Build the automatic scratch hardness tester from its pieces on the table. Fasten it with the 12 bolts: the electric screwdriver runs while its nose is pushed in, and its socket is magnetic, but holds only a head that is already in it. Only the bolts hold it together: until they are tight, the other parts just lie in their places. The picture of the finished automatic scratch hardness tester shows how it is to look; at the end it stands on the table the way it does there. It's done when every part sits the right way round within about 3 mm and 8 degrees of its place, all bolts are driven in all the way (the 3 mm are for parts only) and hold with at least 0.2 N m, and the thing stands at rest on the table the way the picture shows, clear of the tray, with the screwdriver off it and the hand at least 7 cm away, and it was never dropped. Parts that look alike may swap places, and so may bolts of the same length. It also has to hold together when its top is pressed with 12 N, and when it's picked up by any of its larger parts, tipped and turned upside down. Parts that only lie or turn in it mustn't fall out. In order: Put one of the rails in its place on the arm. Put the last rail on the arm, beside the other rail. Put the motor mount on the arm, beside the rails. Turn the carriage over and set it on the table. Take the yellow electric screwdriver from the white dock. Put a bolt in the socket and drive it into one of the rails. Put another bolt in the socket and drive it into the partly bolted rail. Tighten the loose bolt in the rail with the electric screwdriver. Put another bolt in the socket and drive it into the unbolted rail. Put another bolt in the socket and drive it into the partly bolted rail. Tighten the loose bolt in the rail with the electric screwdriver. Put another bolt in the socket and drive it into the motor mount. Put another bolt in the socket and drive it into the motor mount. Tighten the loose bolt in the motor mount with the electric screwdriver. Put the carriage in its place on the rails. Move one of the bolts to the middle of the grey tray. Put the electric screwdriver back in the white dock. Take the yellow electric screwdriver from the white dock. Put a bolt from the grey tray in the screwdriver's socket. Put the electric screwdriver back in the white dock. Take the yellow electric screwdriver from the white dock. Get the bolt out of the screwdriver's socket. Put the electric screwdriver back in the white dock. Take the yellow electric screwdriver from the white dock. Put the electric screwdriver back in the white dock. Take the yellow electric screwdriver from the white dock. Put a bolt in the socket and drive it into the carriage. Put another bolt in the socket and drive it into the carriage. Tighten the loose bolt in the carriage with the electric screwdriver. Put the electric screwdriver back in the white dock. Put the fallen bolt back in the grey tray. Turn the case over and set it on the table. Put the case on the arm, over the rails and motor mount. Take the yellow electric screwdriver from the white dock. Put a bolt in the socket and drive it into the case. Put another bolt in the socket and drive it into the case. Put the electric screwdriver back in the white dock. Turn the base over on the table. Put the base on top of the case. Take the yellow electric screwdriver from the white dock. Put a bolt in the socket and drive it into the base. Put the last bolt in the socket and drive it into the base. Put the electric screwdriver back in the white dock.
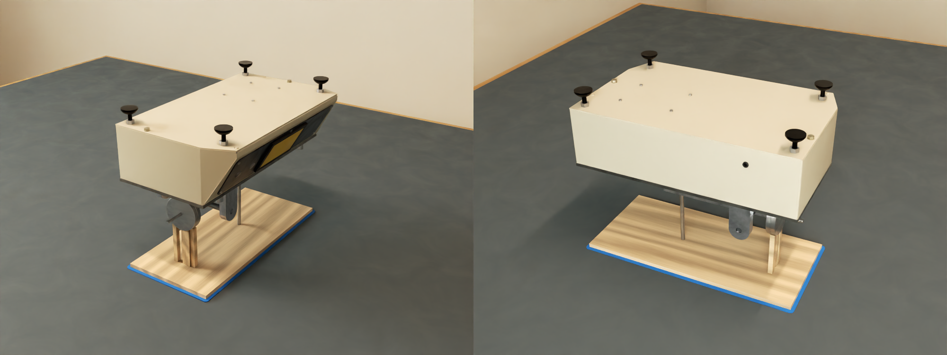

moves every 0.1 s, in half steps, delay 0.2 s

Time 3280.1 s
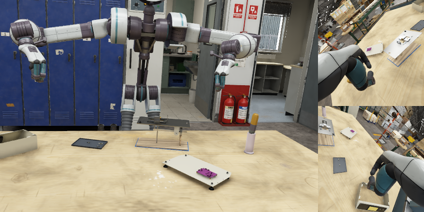C514 R362554564500600500565500424000t524546633i527571636m509554592e311509690 L577560606500600500532500595002t524458633i527426635m509446593e648496728

B527468500
B529466500
B530463499
B531462499
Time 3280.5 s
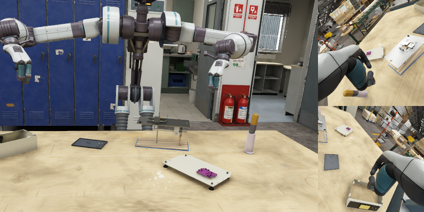C514 R351554552500600500565500424000t524546633i527571636m509554592e301509678 L566560593500600500533500595002t524458633i527426635m509446593e638496716

B532461499
B533461500
B532462500
B531463500
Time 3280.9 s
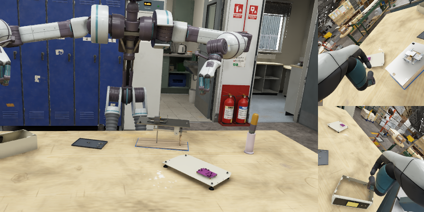C514 R337554536500600500565500424000t524546633i527571636m509554592e287509663 L552560576500600500533500594002t524458633i527426635m509446593e624496699

B530464499
B529465499
B527467500
B525470500
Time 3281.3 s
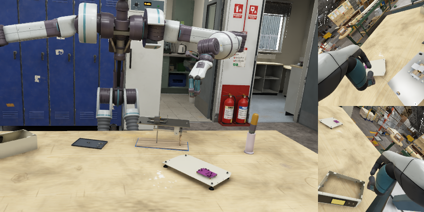C514 R324555520500600500565500424000t524546633i527571636m509554592e274509647 L539560560500600500533500594002t524458633i527426635m509446593e611496683

B522474500
B519478499
B515482500
B512485500
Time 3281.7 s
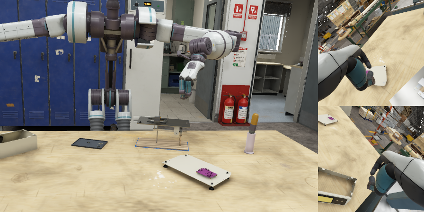C514 R314555507500600500565500424000t524546633i527571636m509554592e263509634 L529560548500600500533500594002t524458633i527426635m509446593e601496670

B508490500
B505494500
hold
hold
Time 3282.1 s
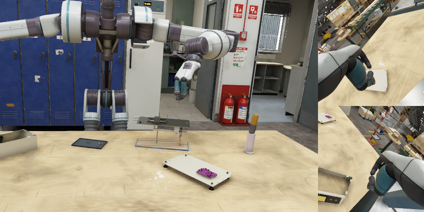C514 R309555502500600500565500424000t524546633i527571636m509554592e258509628 L524560542500600500533500594002t524458633i527426635m509446593e595496663

hold
hold
hold
hold
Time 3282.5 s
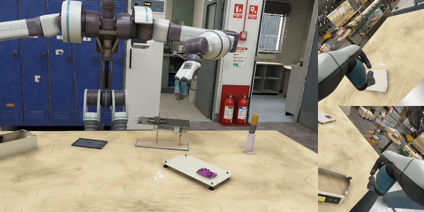C514 R310554502500600500565500424000t524546633i527571636m509554592e258509627 L525560542500600500533500594002t524458633i527426635m509446593e595496663

hold
L500500500
hold
hold
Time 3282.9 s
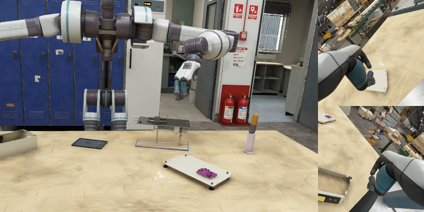C514 R309555502500600500565500424000t524546633i527571636m509554592e257509627 L524560542500600500533500594002t524458633i527426635m509446593e595496663

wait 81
Rt500500501i500500501
Rt500493507i499509509m499501505
Rt500479517i496528518m498510533
Rt499458520i498546517m496542556
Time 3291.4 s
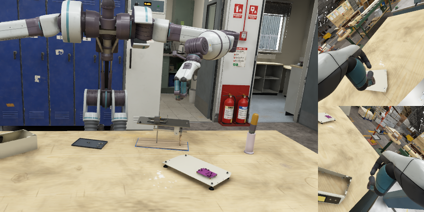C514 R309555502500600500565500424000t524546633i527571636m509554592e258509627 L524560542500600500533500594002t524458633i527426635m509446593e595496663

Rt497454513i504546508m497570553
Rt500462503i505527501m499565529
Rt498479497i505510499m501534508
Ri502505499m501515500
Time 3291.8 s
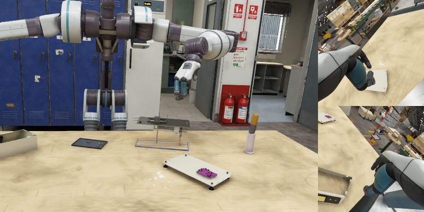C514 R309555502500600500565500424075t523508655i525616656m505590648e258509627 L524560542500600500533500594002t524458633i527426635m509446593e595496663

Rt498496499
hold
Rt500499500
hold
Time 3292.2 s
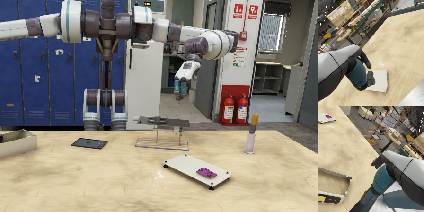C514 R309555502500600500565500424119t522487652i530628654m506629655e258509627 L524560542500600500533500594002t524458633i527426635m509446593e595496663

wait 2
Rt500501500i500499500m500499499
R507506503502500502500t500504501i500496501m500496500
R517518509505498505500t500507501i500493500m500492500
R534532516509496508500t500509501i500493499m500490500
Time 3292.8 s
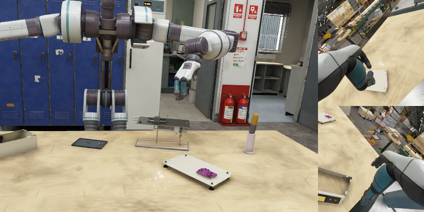C514 R309555502500600500565500424119t522487652i530626655m506630654e258509627 L524560542500600500533500594002t524458633i527426635m509446593e595496663

R549546523512494510500t500511501i500494499m500489500
R560558530516492513500t500511500i500494499m500489500
R565566531517490515500t500511500i500492500m500489500
R569570531519490518500t500511500i500490500m500489500
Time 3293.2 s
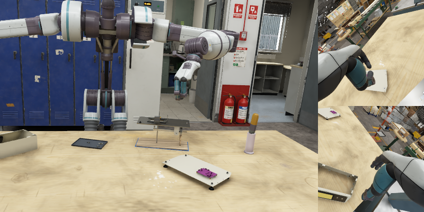C514 R317563506493599507567510426099t522498653i529617655m506618654e258506624 L524560542500600500533500594002t524458633i527426635m509446593e595496663

R569570531519490518500t500511500i500489500m500489500
R569570533517490517500t500511500i500489500m500489500
R569572535517490519500t500510500i501489500m500489500
R569572535517492519500t500509500i501489500m500489500
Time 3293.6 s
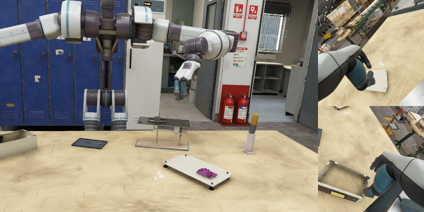C514 R331577514480596520570528434072t522512653i529604655m506604654e264520616 L524560542500600500533500594002t524458633i527426635m509446593e595496663

R571572534517492519500t500509500i500489500m500488500
R564564528513492517500t500509500i500489500m500490500
R553550522512492512500t500509500i500495500m500495500
R532532516507496507500t500499500i500499500m500499500
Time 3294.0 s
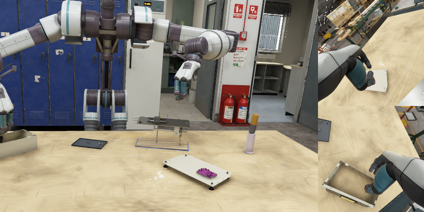C514 R345592521465589529568545443047t522523653i530591655m506590655e273535607 L524560542500600500533500594002t524458633i527426635m509446593e595496663

R515516509503498505500t500501500i500497500m500498500
R504506503m500497500
hold
Rt500503499
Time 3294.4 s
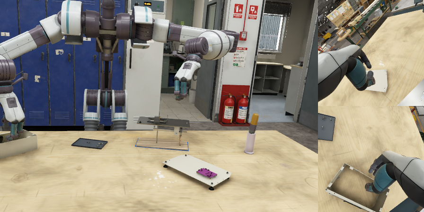C514 R350598524459586532567552447039t522526653i530586655m506586655e279542603 L524560542500600500533500594002t524458633i527426635m509446593e595496663

Rt500504500i500501500m500501500
hold
hold
hold
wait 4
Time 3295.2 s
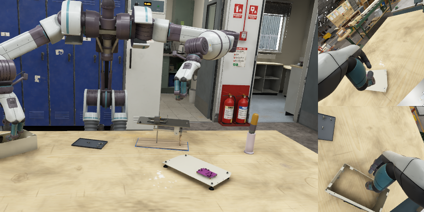C514 R350598524459586532567552447034t522531653i530585655m506585655e279542603 L524560542500600500533500594002t524458633i527426635m509446593e595496663

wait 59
R500506500
R498518500
R496534497500502500500
R494546497
R494548497500502500500
R494542499
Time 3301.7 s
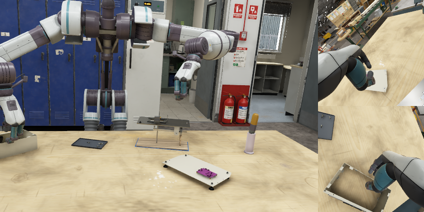C514 R350602524460586532567552447034t522531653i530585655m506585655e280543603 L524560542500600500533500594002t524458633i527426635m509446593e595496663

R496532499
R498524502500500502500
R500516500
R500512500
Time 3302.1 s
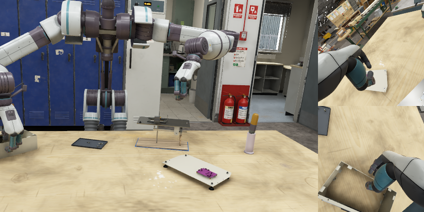C514 R349611524460585533566552446034t522531653i530585655m506585655e281546605 L524560542500600500533500594002t524458633i527426635m509446593e595496663

hold
R500504500
Rt499502500i500498500m500498500
Rt499505500i500494500m500495500
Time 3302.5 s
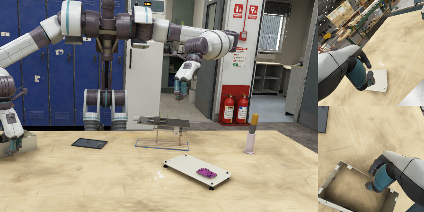C514 R349614524459585533566553446034t522531653i530585655m506585655e281547605 L524560542500600500533500594002t524458633i527426635m509446593e595496663

Rt500505500
Rt500505500i500494500m500495500
Rt500505500i500494500m500495500
Rt500505500i500494500m500495500
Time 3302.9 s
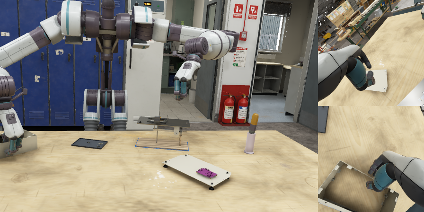C514 R349614524459585533566552446026t521535653i530580655m506581655e282547605 L524560542500600500533500594002t524458633i527426635m509446593e595496663

Rt500505500i500494500m500495500
Rt500505500i500494500m500495500
Rt500505500i500494500m500495500
Rt500505500i500499500m500495500
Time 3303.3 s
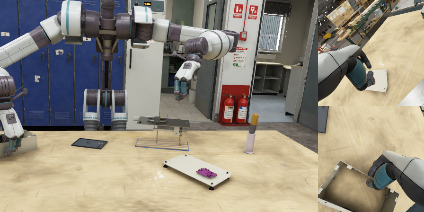C514 R349614524459585533566552446014t522541653i530574655m506576655e282547605 L524560542500600500533500594002t524458633i527426635m509446593e595496663

Rt500505500m500495500
Rt500501500i500498499m500499500
Rt500507497i500491497m500497498
Rt501514495i499487496m500495497
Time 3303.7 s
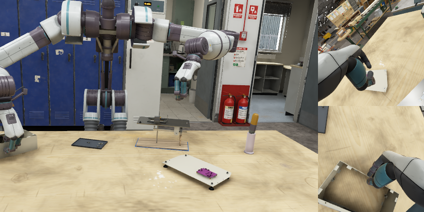C514 R349614523459585533566552446006t522545654i530572655m506571656e282547605 L524560542500600500533500594002t524458633i527426635m509446593e595496663

Rt502519493i499485495m500493496
hold
Rt502517494m500493497
hold
hold
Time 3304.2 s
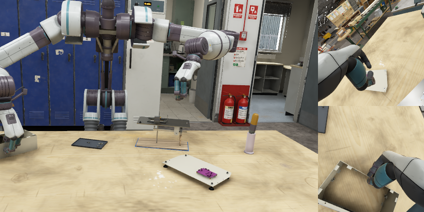C514 R349614524460586532566552446002t521547653i530569655m506571654e281547605 L524560542500600500533500594002t524458633i527426635m509446593e595496663

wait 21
Li500499501
Lt500506507i499492510m499499506
Lt500519516i498474519m498490533
Lt501538520i500455518m497458556
Lt497543513i503459509m498430552
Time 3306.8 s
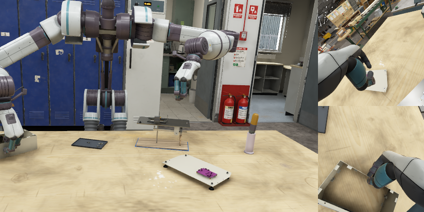C514 R349614524460586532566551446002t521547653i530569655m505570654e281547605 L524560542500600500533500594004t524459635i526423638m508446594e595496663

Lt500536503i505476500m499435528
Lt497521497i504489497m501466507
Lm500485500
Lm500494500
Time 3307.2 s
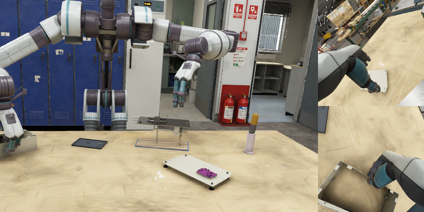C514 R349614524460586532566551446002t521547653i530569655m505570654e281547605 L524560542500600500533500594103t523504654i528376655m506384655e595496663

Lt500502500
hold
hold
hold
